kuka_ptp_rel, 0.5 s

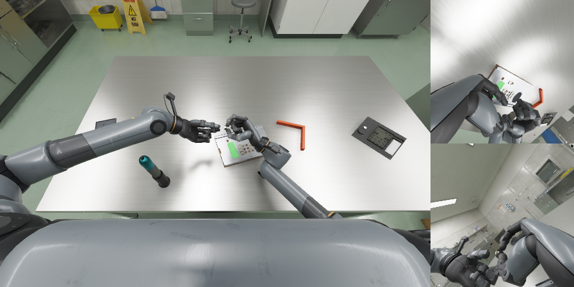R joints -5 31 -35 95 -19 34 118, 472 -40 153, 0 100 0, 97 0 26, 0, tips 17 36 108, 25 56 109, 6 45 63, -14 43 56. L joints 31 61 -55 122 89 -38 133, 465 -3 153, 0 -100 1, -11 1 99, 11, tips 17 -27 124, 25 -65 125, 6 -44 75, -13 -41 67. Torso joints 672. Base. Head 0 60. Camera 117 0 650, 50 0 -87, 0 -100 0

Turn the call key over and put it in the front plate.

R: GRIP(0.6)
L: PTP_REL {A1 1.33, A2 -3.15, A3 -1.78, A4 -0.42, A5 -4.86, A6 0.09, A7 4.51}
